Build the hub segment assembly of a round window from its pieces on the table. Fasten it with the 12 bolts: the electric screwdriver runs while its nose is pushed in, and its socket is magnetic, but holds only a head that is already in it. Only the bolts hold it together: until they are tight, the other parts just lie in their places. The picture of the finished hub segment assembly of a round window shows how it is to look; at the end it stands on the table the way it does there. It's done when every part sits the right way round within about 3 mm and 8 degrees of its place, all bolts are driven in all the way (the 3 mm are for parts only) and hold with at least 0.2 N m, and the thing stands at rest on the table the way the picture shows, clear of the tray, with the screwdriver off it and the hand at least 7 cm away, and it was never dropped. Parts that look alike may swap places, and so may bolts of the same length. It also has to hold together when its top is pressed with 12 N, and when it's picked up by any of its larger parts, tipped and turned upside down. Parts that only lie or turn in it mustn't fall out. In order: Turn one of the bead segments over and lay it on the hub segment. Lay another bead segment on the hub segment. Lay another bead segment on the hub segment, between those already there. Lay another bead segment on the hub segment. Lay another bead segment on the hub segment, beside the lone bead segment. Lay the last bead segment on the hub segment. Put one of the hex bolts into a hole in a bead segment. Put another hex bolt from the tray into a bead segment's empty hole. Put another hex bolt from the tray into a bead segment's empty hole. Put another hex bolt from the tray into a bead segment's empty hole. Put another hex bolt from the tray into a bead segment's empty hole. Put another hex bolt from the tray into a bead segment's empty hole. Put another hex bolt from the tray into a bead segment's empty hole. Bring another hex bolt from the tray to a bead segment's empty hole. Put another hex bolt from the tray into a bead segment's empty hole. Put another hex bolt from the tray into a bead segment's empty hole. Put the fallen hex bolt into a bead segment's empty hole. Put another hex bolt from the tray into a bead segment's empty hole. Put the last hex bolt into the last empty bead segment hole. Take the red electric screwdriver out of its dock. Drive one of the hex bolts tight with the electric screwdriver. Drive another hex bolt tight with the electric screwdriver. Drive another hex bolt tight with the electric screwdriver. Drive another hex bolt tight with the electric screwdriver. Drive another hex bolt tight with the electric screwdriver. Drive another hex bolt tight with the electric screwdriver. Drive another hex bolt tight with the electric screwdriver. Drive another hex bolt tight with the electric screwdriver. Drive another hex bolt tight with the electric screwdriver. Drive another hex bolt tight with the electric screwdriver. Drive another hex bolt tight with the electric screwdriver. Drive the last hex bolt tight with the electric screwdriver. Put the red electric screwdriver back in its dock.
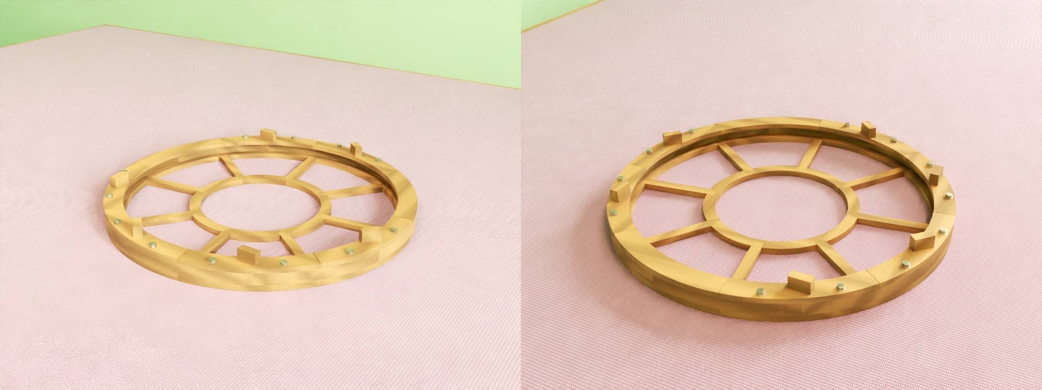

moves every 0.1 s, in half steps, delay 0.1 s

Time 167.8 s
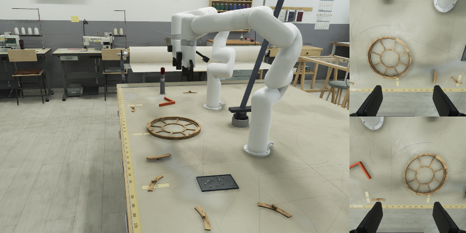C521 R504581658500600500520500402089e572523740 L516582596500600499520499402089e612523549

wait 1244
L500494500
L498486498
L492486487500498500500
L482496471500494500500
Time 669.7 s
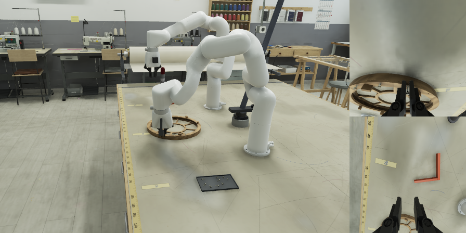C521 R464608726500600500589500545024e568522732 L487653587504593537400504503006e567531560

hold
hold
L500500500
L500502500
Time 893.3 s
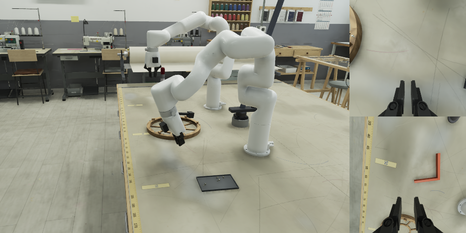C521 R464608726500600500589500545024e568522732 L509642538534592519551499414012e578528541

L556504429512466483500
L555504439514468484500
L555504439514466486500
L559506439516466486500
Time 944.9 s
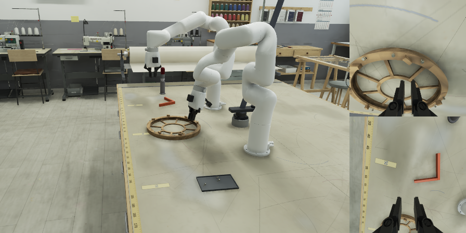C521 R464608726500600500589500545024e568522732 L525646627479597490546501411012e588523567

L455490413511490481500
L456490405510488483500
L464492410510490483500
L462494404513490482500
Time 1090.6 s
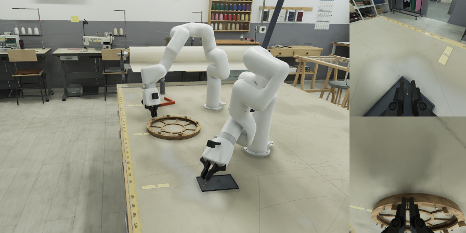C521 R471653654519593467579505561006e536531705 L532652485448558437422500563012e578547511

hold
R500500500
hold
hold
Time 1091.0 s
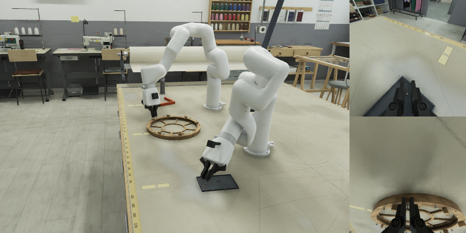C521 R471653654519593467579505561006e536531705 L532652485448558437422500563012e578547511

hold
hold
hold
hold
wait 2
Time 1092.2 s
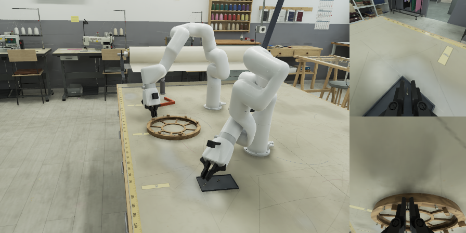C521 R471653654518593468579505561006e536531705 L532652485448558437422500563012e578547511

hold
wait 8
R500502500
R500504498
hold
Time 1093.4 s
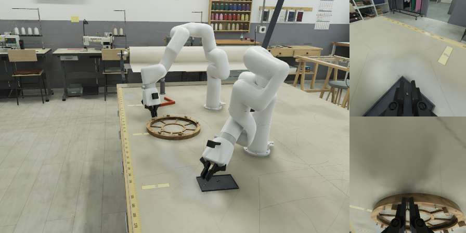C521 R471653654518593468579505561006e536531705 L532652485448558437422500563012e578547511

R500506498
hold
R500502500
hold
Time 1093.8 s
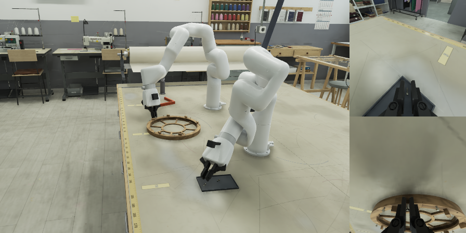C521 R471654653518593468579505561006e536531705 L532652485448558437422500563012e578547511

hold
hold
hold
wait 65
Le493498507
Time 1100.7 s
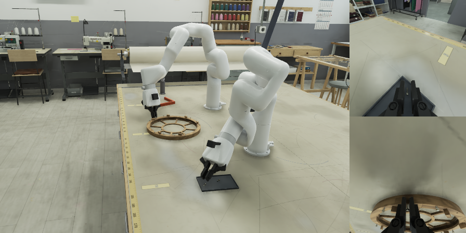C521 R471654653518593468579505561006e536531705 L532652485448558437422500563012e578547511

hold
Le491496507
hold
hold
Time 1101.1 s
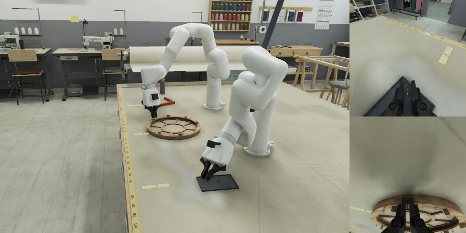C521 R471654653518593468579505561006e536531705 L532652485448558437422500563012e577546512

hold
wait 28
L500502500
L500506498
L500510498
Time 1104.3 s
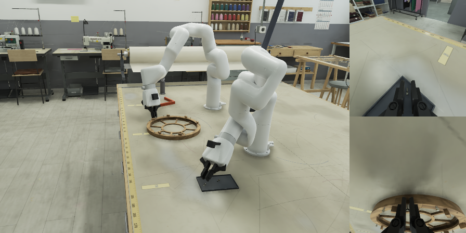C521 R471654653518593468579505561006e536531705 L532652485448558437422500563012e577546512

L500510498
L500510498
L500510498
L498510500
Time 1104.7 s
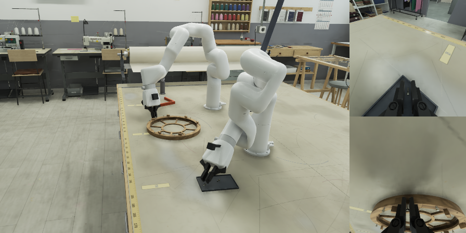C521 R471654653518593468579505561006e536531705 L532654485448558437422499563012e576549510

L498508500
L500508500
L502506500
L500504500
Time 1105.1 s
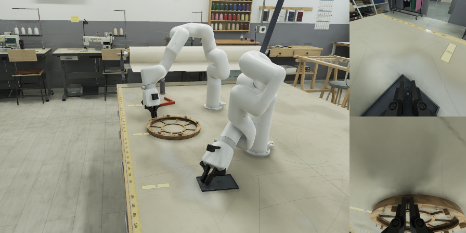C521 R471654653518593468579505561006e536531705 L532656485448558437422499563012e575551509

L500504500
L500504500
L502506500
hold
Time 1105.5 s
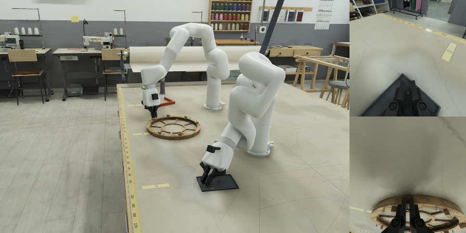C521 R471654653518593468579505561006e536531705 L532657485448558437422500563012e575552508

L500500500
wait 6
L500502500
L500502500500500500494
L500498502500500500494
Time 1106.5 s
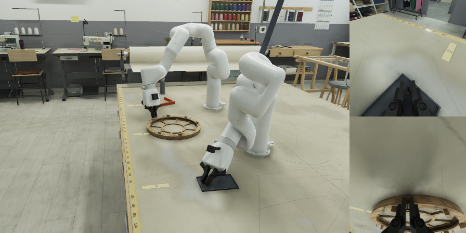C521 R471654653518593468579505561006e536531705 L532657485448558437422500563012e575552508

L500498502500500500494
L500502500500500500490
hold
hold
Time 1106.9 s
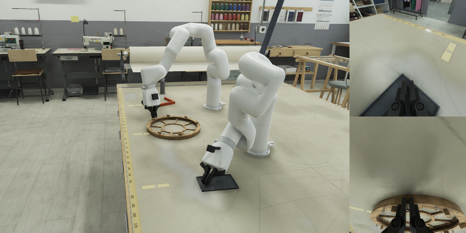C521 R471654653518593468579505561006e536531705 L532657485448557437422500563006e574552508

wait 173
R500500500500500500515
R500500500500500500506 L498498502
L496492503
R500494500 L485482510502504498500
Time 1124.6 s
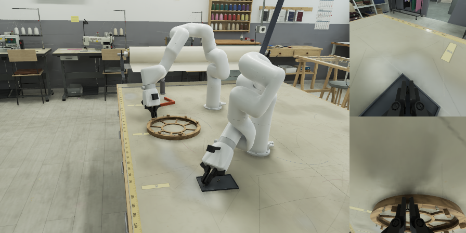C521 R471654653518593468579505561007e536531705 L532657485448558437422500563006e574552508

R500484502 L474474517503508496500
R497470506 L454470528507516495500
R494456513 L443474537512526489500
R488444529502504500500 L435476548514534486500
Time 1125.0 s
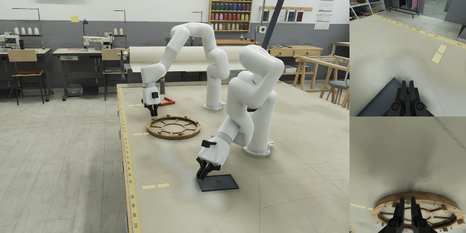C521 R471651654518593467579506561012e538530706 L526652488446560441426500568006e576544516

R482434546504510501500 L430478555514536484500
R480434562504514501500 L431482559512534483500
R478440572506516503500 L435486560510534483500
R479446578506516503500 L441488563510534483500
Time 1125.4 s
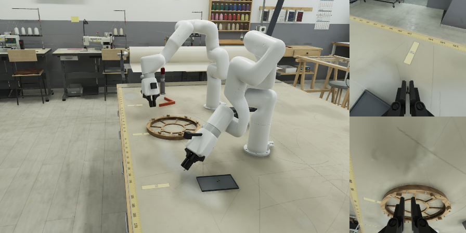C521 R468637663515594468583505556012e545526712 L511647499440570461446500584006e582530532

R479446582506516501540 L439488566508534483500
R478452588506516501540 L444490573508534483500
R480452590506516501540 L443490579506534483500
R483454593506518501540 L445490577504532482500
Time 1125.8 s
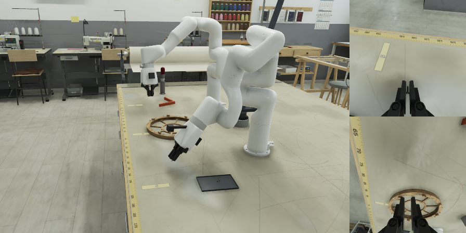C521 R464626681510595470589505545013e552523718 L499645514442580481468500595006e585526543

R487456595508518501535 L449492580504532482500
R489460593508516501500 L455492581502532482500
R487462595506518501500 L457494583502532482500
R491466594506518499500 L458494587502532484500
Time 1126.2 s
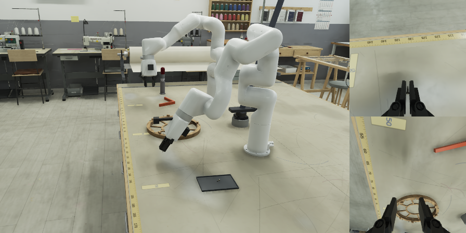C521 R461617701505596474594504533047e558522722 L488643531451587495491501600006e586525547

R496468590506516499500 L464494586500530484500
R495466594508516501500 L470496589498530484500
R499470595508518501500 L475498583498528484500
R503468597506518499500 L478500586498530484500
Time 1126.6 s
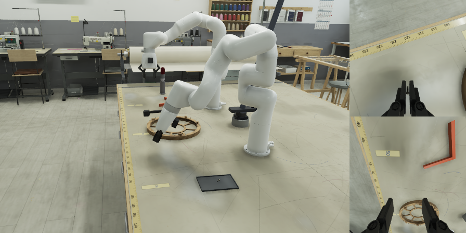C521 R459609721502598478598503521055e561522725 L480642550462592505515501599006e582525548

R507468598506518499500 L478498592496532483500
R512470594506518499500 L483498595494530485500
R512470592508518499500 L487498595494528485500
R513472595508518499500 L491498600494530485500
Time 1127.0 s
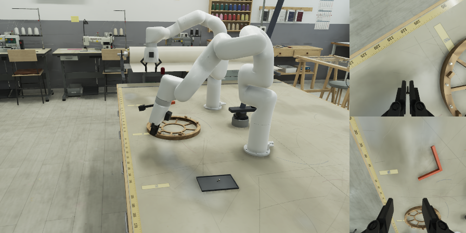C521 R461603741499598482600503508055e563521727 L476642569475596509536500593006e576527548

R516476593506518499500 L495498596492530485500
R521480600506520497500 L499500597492530487500
R521482600506518497500 L503500595492530487500
R523486596506518497500 L506500594490530487500
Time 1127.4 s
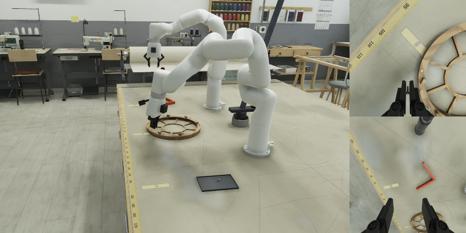C521 R464597762498599488600502493055e563522728 L475642590487599508556500583006e568531550

R528488595508520499500 L506500594489528488500
R531490597508520499500 L512502594489528488500
R532494591506520497500 L515502587489528490500
R538504590507522495500 L519502587487528490500
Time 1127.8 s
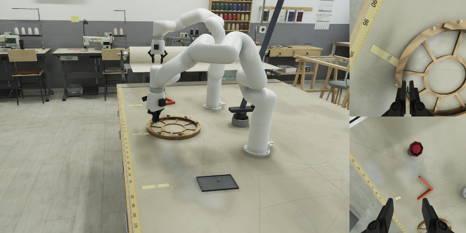C521 R470594783497600493598501480055e561522729 L476642610498600503572500569006e559536556

R539510588508522497500 L524502590487530490500
R530522565506516497500 L527504586487530492500
R520530545506512499500 L529506587485530494500
R511530526504508499500 L534508591485530494500
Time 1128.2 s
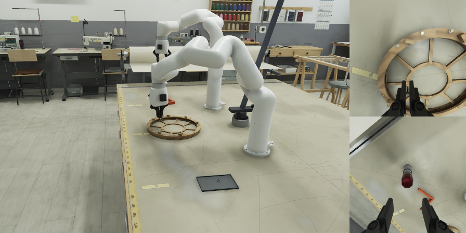C521 R477597800499600498594500465055e558523731 L481643628504600493585500552006e552542565

R505524511 L533508587485530494500
R500514502 L533510581485528494500
R502508502 L539510582484530496500
L542508578484532498500
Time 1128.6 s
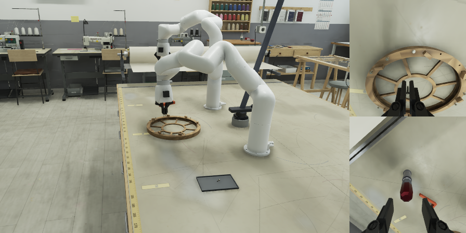C521 R479602804500600500593500462055e556523732 L488645647507598481595500532006e547550579

R500502500 L543514572482532498500
L535516557486526500500
L528516544488520498500
L516516528494512499500
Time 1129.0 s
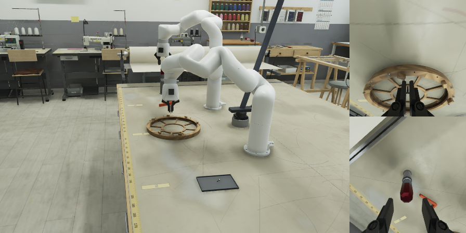C521 R479602804500600500593500462055e556523732 L497648662503595468600500510006e548558594

L510516517496506499500
L503512508500502502500
hold
hold
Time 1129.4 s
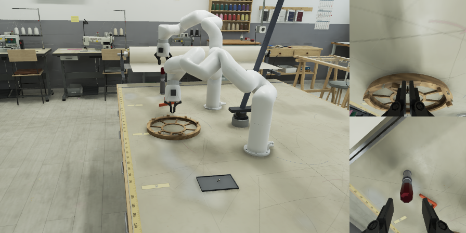C521 R479602804500600500593500462055e556523732 L499651666501594465600501504006e549562599

hold
hold
hold
hold
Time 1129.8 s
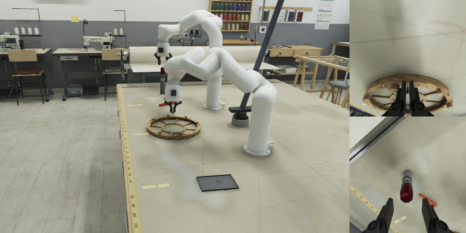C521 R479602804500600500593500462055e556523732 L499651666500594466600501504006e549562598

hold
hold
hold
hold
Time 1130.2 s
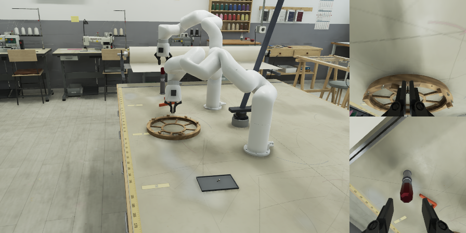C521 R479602804500600500593500462055e556523732 L499651666500594466600501504006e549562598

hold
hold
hold
hold
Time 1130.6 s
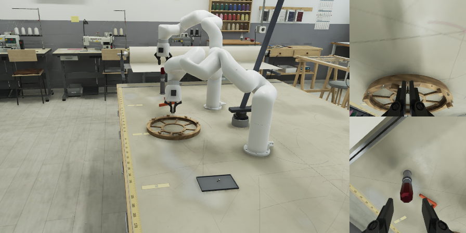C521 R479602804500600500593500462055e556523732 L499651666500594466600501504006e549562598

hold
hold
hold
hold
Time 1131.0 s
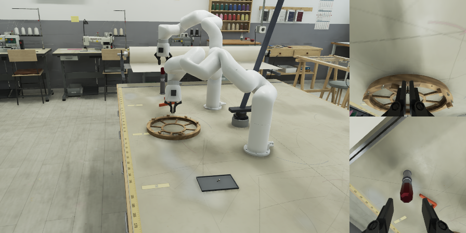C521 R479602804500600500593500462055e556523732 L499651666500594466600501504006e549562598

hold
hold
hold
hold
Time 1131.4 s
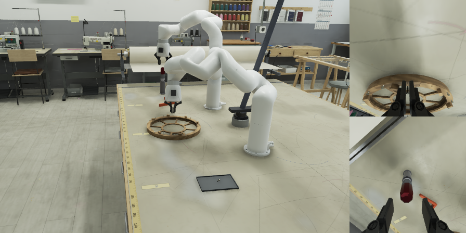C521 R479602804500600500593500462055e556523732 L499651666500594466600501504006e549562598

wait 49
L500502500
L498504500
L498506498
L500506498
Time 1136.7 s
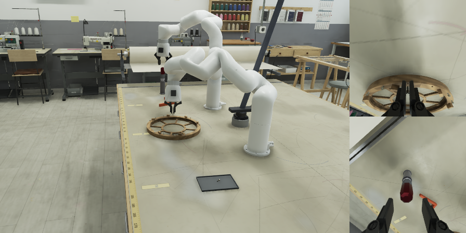C521 R479602804500600500593500462055e556523732 L499651666501594466600501504006e548562598

hold
L500504500
L500504500
hold
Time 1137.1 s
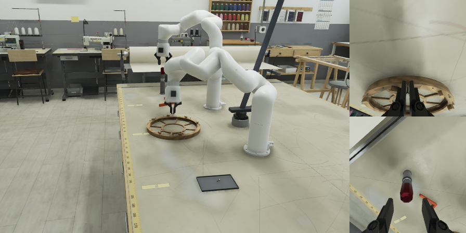C521 R479602804500600500593500462055e556523732 L499652666500594466600501504006e548562598

L500502500
hold
L500502500
hold
